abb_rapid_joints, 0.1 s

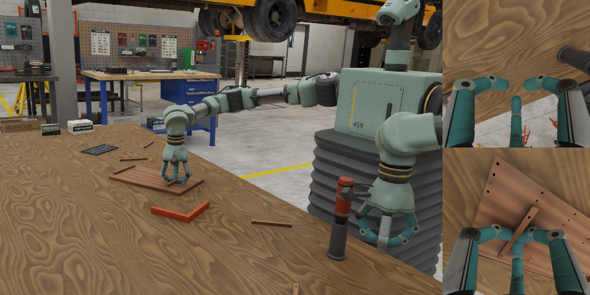R joints 68 61 -77 77 -131 100 -134, 501 -488 12, -2 -4 -100, 48 -88 2, 5, tips 0 -14 132, 6 6 131, -6 7 131. L joints 110 54 -121 123 -113 85 -49, 408 269 109, 0 0 -100, 0 -100 0, 28, tips 0 22 133, 19 -11 133, -19 -11 132. Torso joints 301. Base. Camera 1091 658 502, -54 -80 -27, -83 55 4
T_ROB_R: MoveAbsJ [67.9,61.0,-76.7,76.7,-131.4,100.3,-134.1], vmax, fine, tool0;
T_ROB_R: g_MoveTo 4.9;
T_ROB_R: Set_thumb [0.0,-14.3,131.7];
T_ROB_R: Set_index [5.7,5.6,131.2];
T_ROB_R: Set_middle [-6.3,6.6,130.6];
T_ROB_L: MoveAbsJ [110.2,54.1,-120.7,123.0,-112.6,85.4,-49.3], vmax, fine, tool0;
T_ROB_L: g_MoveTo 27.9;
T_ROB_L: Set_thumb [0.0,22.3,132.6];
T_ROB_L: Set_index [19.1,-10.9,132.6];
T_ROB_L: Set_middle [-18.8,-10.7,132.2];
Set_torso [300.9];
Set_base [0.0,0.0,0.0];

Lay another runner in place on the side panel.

T_ROB_R: MoveAbsJ [67.6,60.9,-76.6,76.4,-131.4,99.9,-134.1], vmax, fine, tool0;
T_ROB_R: g_MoveTo 0.3;
T_ROB_R: Set_thumb [0.0,-5.4,125.9];
T_ROB_R: Set_index [-1.3,-1.4,124.3];
T_ROB_R: Set_middle [0.2,0.3,124.7];
T_ROB_L: g_MoveTo 27.7;
T_ROB_L: Set_thumb [0.0,22.2,132.7];
T_ROB_L: Set_index [18.7,-11.3,132.8];
T_ROB_L: Set_middle [-19.5,-10.6,132.7];
Set_base [0.0,0.1,0.0];
